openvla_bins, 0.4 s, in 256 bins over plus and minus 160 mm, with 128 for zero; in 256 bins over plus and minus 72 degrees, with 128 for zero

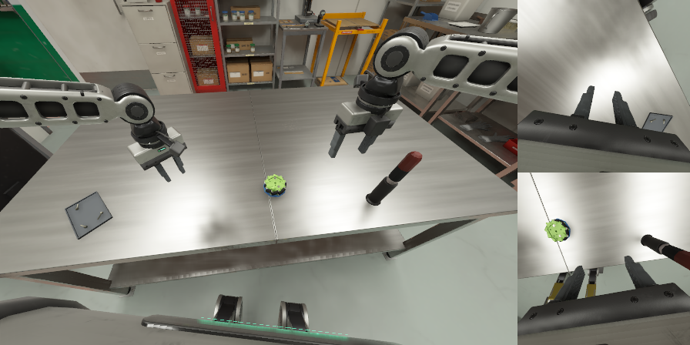R 227 -57 437, 0 64 77, 98 -14 12, 73. L -242 1 493, 0 64 77, -71 54 -45, 34. Base. Head 5 50. Camera 525, 0 -64 -77

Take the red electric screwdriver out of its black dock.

193 115 120 128 130 131 141 128 128 128 128 128 128 78 128 128 128 128 128
